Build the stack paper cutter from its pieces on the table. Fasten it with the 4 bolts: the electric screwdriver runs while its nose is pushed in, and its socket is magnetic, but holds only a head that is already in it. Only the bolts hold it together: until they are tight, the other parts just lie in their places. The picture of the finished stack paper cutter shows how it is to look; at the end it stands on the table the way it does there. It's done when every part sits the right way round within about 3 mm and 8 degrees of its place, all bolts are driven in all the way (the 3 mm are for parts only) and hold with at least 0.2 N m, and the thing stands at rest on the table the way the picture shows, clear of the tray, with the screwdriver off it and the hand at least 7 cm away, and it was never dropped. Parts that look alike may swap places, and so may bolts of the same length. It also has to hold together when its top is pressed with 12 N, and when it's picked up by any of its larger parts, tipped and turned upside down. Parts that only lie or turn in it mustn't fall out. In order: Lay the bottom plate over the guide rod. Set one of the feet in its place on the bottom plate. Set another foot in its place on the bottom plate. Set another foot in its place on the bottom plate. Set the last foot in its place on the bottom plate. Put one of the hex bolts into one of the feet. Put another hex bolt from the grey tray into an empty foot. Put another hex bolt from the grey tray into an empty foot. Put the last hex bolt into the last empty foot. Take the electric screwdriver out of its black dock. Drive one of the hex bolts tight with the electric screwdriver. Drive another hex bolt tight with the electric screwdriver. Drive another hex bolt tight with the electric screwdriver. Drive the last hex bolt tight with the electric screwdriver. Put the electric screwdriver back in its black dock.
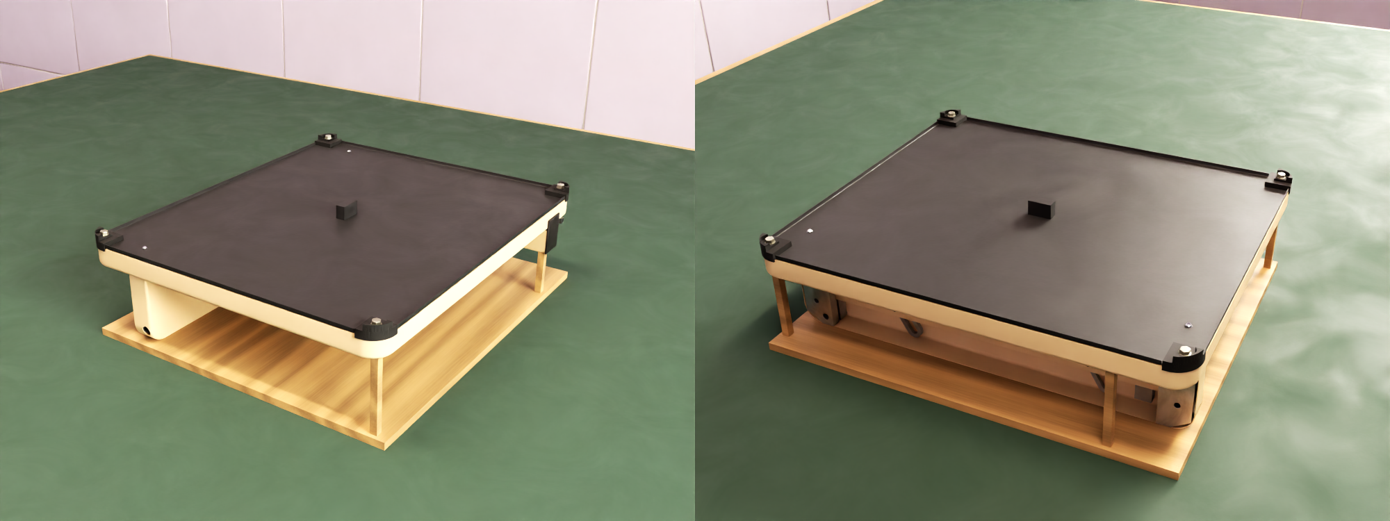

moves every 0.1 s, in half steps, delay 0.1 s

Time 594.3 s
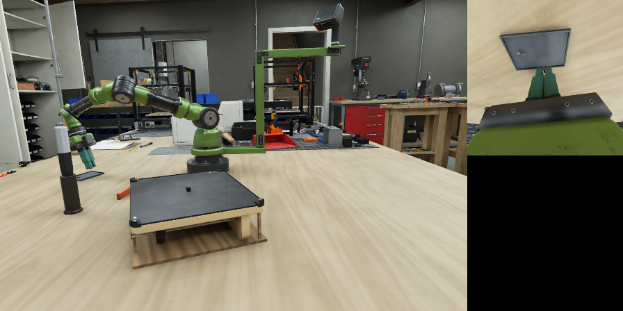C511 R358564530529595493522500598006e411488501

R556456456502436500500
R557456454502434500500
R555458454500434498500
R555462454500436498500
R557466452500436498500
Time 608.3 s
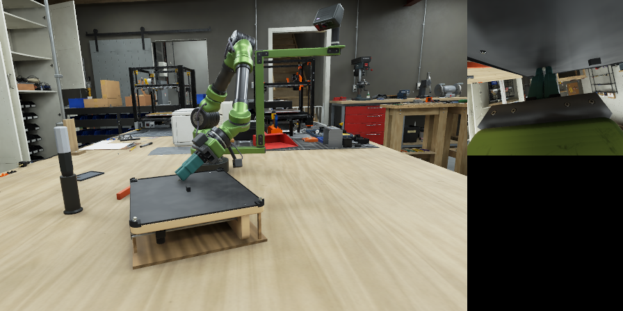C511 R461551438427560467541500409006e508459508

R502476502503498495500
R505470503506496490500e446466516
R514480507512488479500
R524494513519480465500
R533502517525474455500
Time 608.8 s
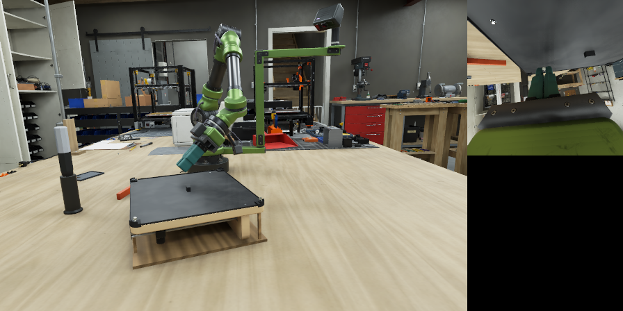C511 R464546439437570467547500412006e497452512

R536504521528472452500
R536504521530472454500
R536504521533472457500
R536502523538472458500
R536502524540472458500
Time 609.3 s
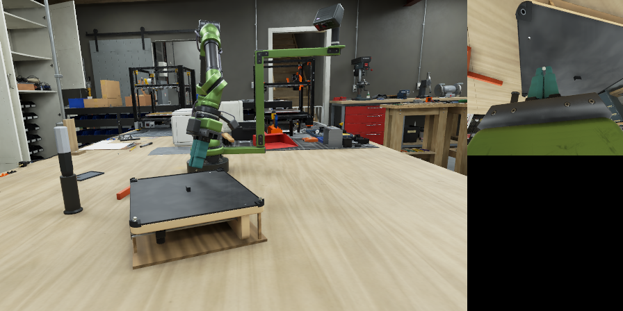C511 R473547444478596480567500426006e480446518

R536500524540472460500
R535498527542470461500
R533496529545470463500
R531496530546472467500
R524500525543474474500
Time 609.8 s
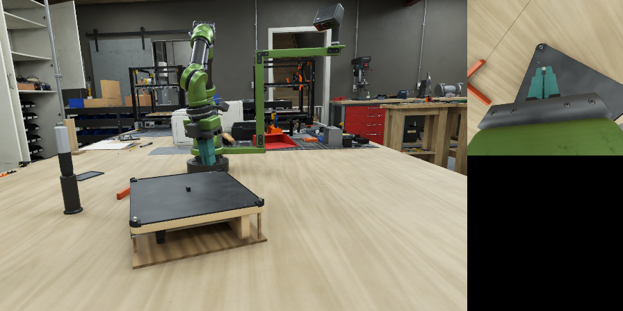C511 R483546452516596522585498447006e477450506

R519504522538478479500
R513512513524486486500
R506518507
R503514503502500500500
R500506502
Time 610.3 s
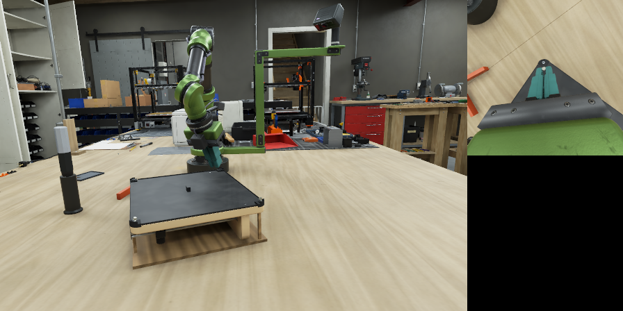C511 R486549455522588541590498456006e477455496

R500502500500500500500
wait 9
R500502502
R505506511
R508510519
R506508517
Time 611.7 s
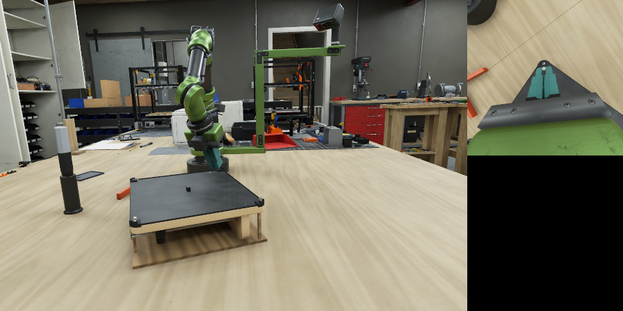C511 R486550456522588541590498456006e477455497

hold
hold
hold
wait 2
R500504500
R502508500
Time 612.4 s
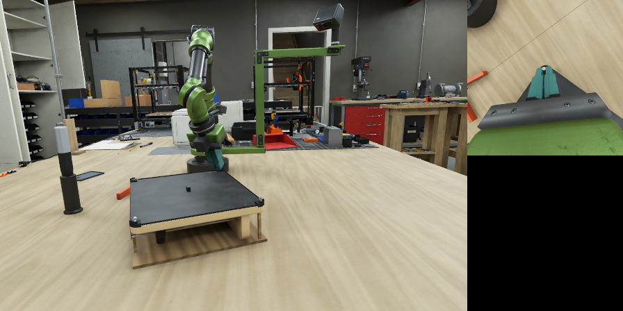C511 R487551458522588541590498456006e477454498

R502512500
R500508500
hold
hold
hold
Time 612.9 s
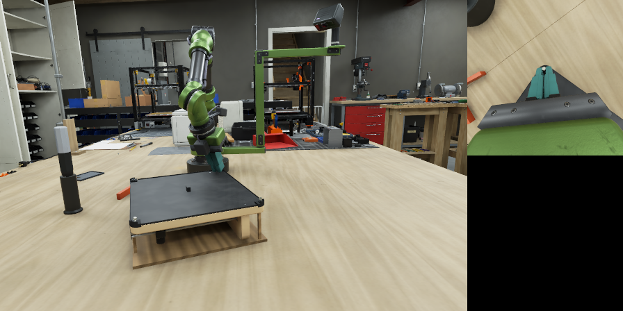C511 R487553458522588541590498456006e477455497

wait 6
R500502500500500500515
R500502500500500500508
hold
hold
hold
hold
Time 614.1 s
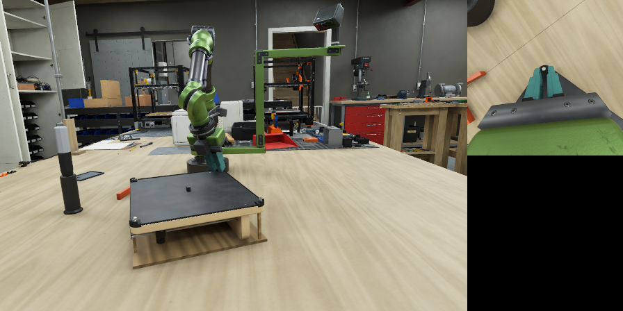C511 R487553458522588541590498456014e477455497

hold
hold
hold
hold
hold
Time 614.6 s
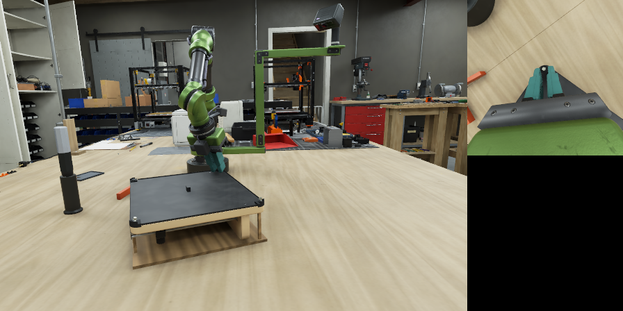C511 R487553458522588541590498456014e477455497

hold
hold
hold
hold
hold
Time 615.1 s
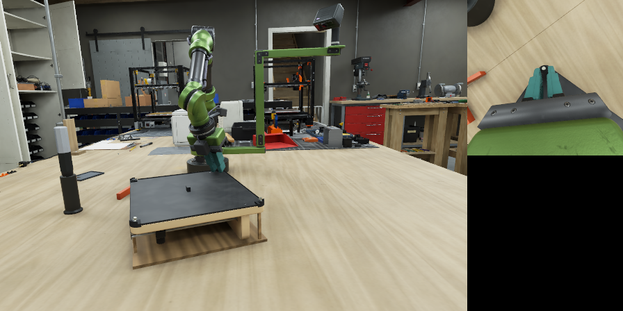C511 R487553458522588541590498456014e477455497

hold
hold
hold
hold
hold
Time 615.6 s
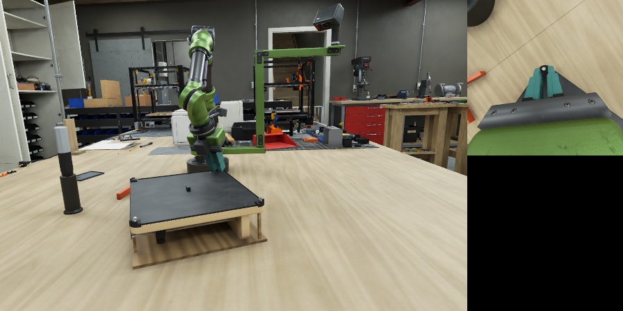C511 R487553458522588541590498456014e477455497

hold
hold
hold
hold
hold
